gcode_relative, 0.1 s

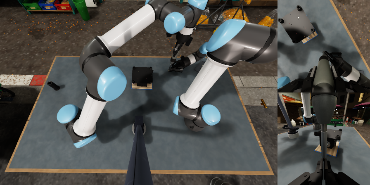R 456 -262 112, -35 88 -32, 93 37 0, 2. L 448 -242 310, 1 1 -100, 85 -53 0, 36. Camera -99 1 842, 43 0 -90, 1 -100 0

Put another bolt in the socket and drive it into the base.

T1 G91 G1 X0.0 Y0.0 Z0.0 A0.0 B0.0 C0.0 S0.0
T2 G91 G1 X0.0 Y0.0 Z0.0 A0.0 B0.0 C0.0 S26.6
